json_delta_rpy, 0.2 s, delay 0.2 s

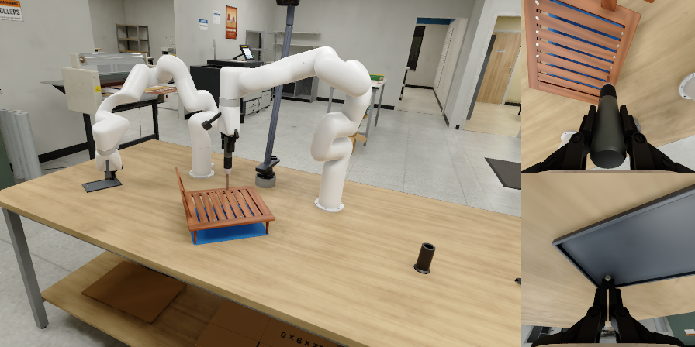R 344 -639 31, -27 -26 -93, 68 -73 0, 2. L 296 -43 274, 2 -1 -100, -50 -87 0, 32. Camera 1315 540 646, -85 -37 -38, -42 91 5

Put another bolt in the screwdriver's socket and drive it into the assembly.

{"right": {"grip": 0.00}, "left": {"position": {"x": 1.8, "y": -1.7, "z": 0.2}, "grip": 0.00}}
